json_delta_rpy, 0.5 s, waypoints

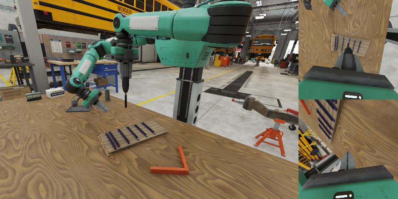R 493 -230 837, -53 50 -68, 34 -61 -71, 2. L 484 -63 1052, 1 0 -100, -96 28 -1, 30. Base. Camera 887 406 1155, -74 -59 -33, -64 77 4

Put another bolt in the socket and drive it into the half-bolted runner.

{"right": {"position": {"x": -0.6, "y": 72.6, "z": 8.1}, "rotation": {"roll": 34.5, "pitch": -22.1, "yaw": 21.5}, "grip": 0.00}, "left": {"position": {"x": -0.3, "y": -0.1, "z": 1.0}, "rotation": {"roll": 0.1, "pitch": 0.0, "yaw": 0.0}, "grip": 0.18}, "base": {"forward": 0.0, "left": 0.1, "turn_left": 0.0}}
